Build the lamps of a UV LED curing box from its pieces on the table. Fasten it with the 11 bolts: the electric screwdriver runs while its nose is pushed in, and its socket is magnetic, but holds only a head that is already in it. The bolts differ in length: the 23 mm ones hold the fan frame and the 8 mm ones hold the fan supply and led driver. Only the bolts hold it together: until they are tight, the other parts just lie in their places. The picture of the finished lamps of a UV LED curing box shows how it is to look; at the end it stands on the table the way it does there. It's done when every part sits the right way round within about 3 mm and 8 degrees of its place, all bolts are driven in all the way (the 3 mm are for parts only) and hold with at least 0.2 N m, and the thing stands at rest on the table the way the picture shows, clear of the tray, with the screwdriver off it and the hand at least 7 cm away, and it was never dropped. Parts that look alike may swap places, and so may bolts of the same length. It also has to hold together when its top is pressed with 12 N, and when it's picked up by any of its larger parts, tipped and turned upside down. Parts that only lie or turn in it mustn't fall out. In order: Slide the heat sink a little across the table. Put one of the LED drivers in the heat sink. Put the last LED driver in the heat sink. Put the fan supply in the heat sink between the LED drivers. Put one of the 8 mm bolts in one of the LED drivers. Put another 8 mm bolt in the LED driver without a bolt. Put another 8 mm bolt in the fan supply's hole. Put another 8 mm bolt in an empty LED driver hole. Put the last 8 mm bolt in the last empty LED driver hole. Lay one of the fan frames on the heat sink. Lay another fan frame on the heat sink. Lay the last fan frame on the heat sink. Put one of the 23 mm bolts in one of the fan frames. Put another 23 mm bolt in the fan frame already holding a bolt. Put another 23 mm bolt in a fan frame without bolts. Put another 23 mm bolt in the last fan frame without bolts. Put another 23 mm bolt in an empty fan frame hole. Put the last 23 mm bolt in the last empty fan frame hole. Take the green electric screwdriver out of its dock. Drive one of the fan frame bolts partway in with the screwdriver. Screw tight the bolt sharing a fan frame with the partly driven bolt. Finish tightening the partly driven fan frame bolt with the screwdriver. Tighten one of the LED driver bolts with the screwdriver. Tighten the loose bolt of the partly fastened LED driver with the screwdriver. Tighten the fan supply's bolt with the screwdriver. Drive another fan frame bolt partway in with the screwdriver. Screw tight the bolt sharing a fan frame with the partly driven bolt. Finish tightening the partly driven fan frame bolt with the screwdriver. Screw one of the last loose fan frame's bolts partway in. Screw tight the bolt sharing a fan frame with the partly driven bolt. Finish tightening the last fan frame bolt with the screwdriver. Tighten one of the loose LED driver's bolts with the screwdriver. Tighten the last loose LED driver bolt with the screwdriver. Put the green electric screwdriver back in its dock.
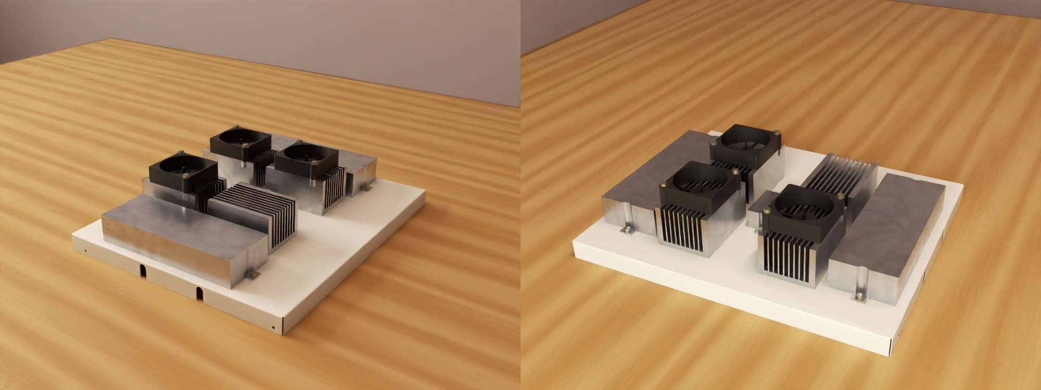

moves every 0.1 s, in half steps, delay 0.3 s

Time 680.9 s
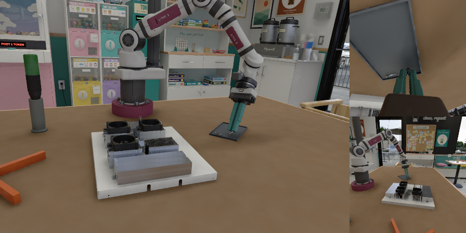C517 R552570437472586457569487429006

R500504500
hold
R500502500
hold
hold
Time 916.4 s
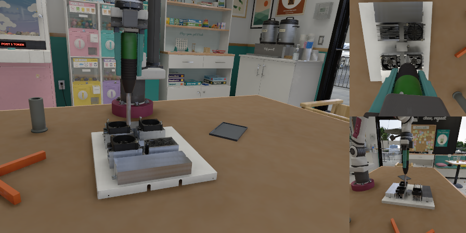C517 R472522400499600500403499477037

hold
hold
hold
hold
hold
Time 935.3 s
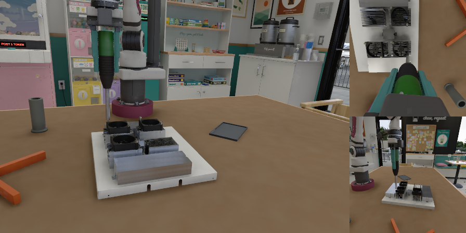C517 R457522407500600500403500477037

hold
hold
hold
hold
hold
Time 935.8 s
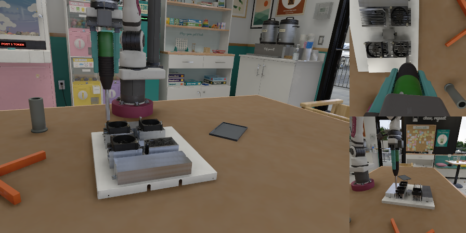C517 R457522407500600500403500477037

hold
hold
hold
R500506500
hold
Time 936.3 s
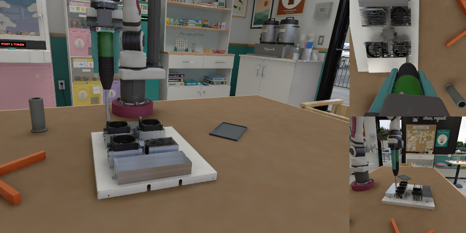C517 R457522407500600500403500477037

hold
hold
R500506500
hold
hold
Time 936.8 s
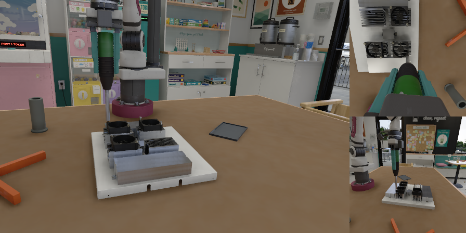C517 R457522407500600500403500477037

R500506500
hold
hold
hold
R500506500
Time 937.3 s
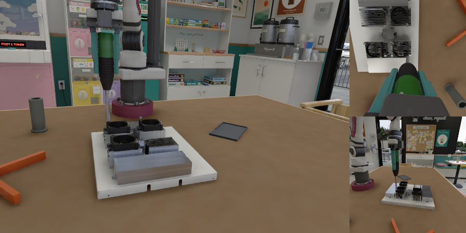C517 R457523407500600500403500477037

hold
hold
R500506500
hold
R500506500
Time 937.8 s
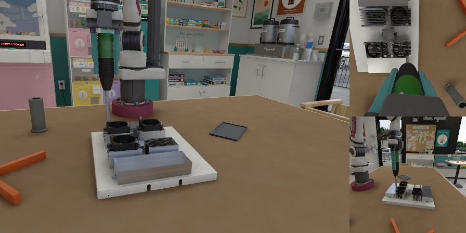C517 R457523407500600500403500477037

R500506500
hold
R500506500
hold
R500506500
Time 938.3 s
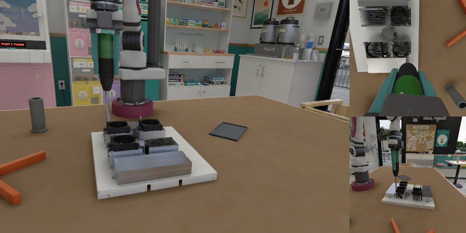C517 R457523407500600500403500477037

hold
R500506500
hold
R500506500
hold
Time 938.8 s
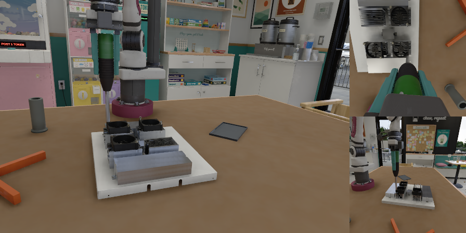C517 R457523407500600500403500477037

hold
R500506500
hold
hold
R500506500
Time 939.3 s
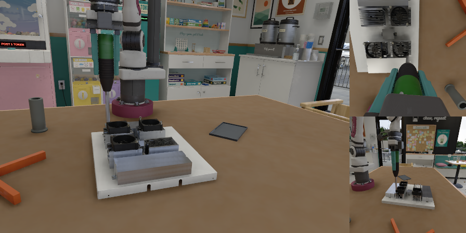C517 R457523407500600500403500477037

hold
hold
hold
R500506500
hold
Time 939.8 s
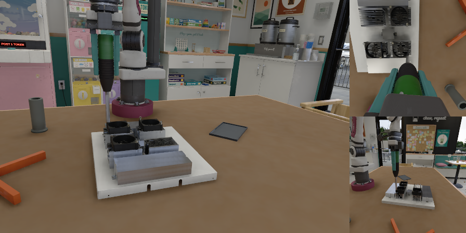C517 R457524407500600500403500476037

hold
hold
hold
hold
hold
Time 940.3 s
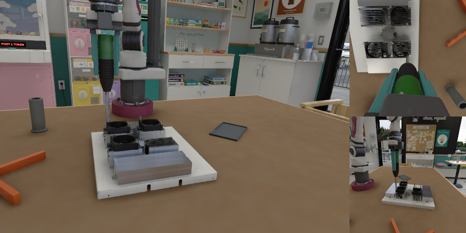C517 R457524407500600500403500477037

hold
hold
hold
hold
hold
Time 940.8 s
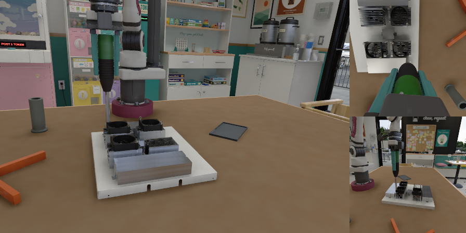C517 R457524407500600500403500477037

hold
hold
hold
hold
hold
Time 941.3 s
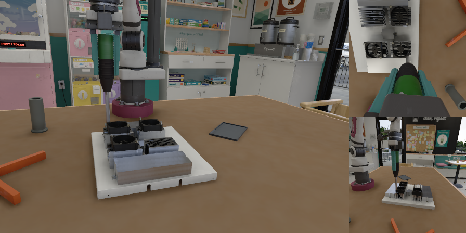C517 R457524407500600500403500477037

hold
hold
hold
hold
hold
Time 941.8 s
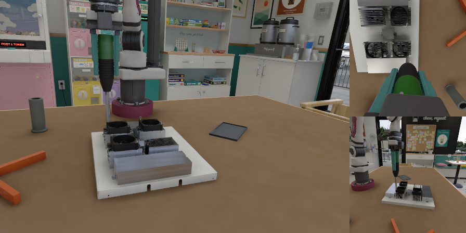C517 R457524407500600500403500477037

hold
hold
hold
hold
hold
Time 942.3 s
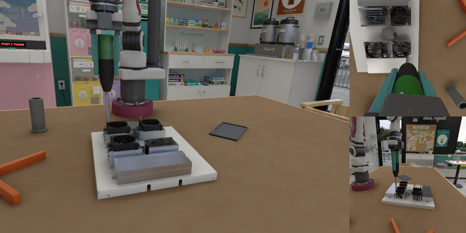C517 R457524407500600500403500477037

hold
hold
hold
hold
hold
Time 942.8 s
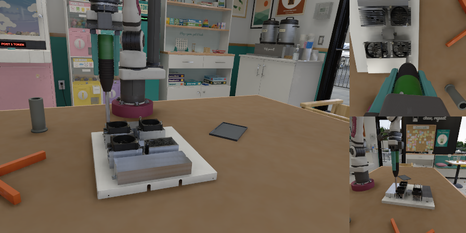C517 R457524407500600500403500477037

hold
hold
hold
hold
hold
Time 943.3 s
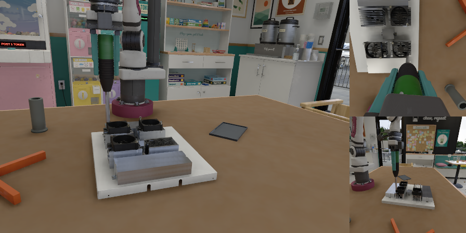C517 R457524407500600500403500477037

hold
hold
hold
hold
hold
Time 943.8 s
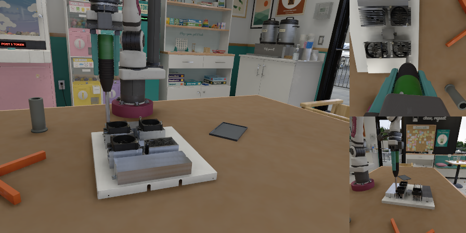C517 R457524407500600500403500477037

hold
hold
hold
hold
hold
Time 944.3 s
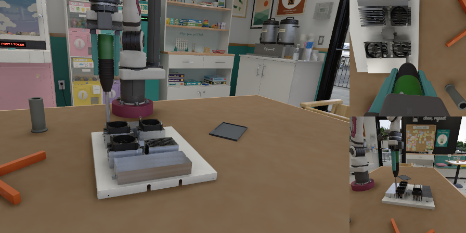C517 R457524407500600500403500477037

hold
hold
hold
hold
hold
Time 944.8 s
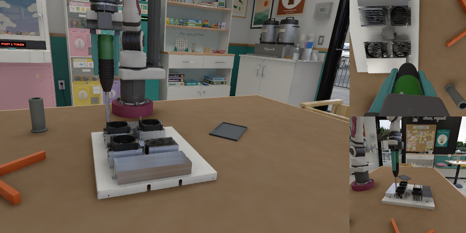C517 R457524407500600500403500477037

hold
hold
hold
hold
hold
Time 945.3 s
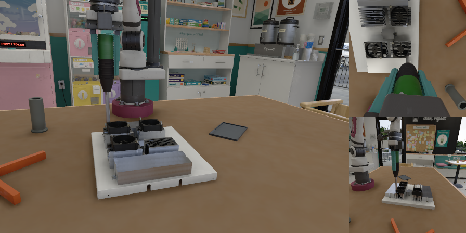C517 R457524407500600500403500477037

hold
hold
R500504500
R500498500
R502492499
R502488499
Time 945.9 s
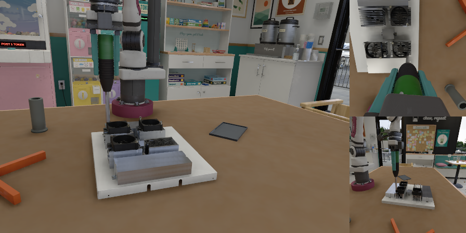C517 R457524407500600500403500477037

R502488499
R502482499
R502478499
R502472499
R510468493
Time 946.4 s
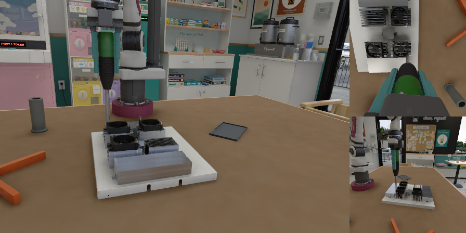C517 R457522407499600500403499477037

R526468480
R540478472
R549492469
R546506472
R534516480
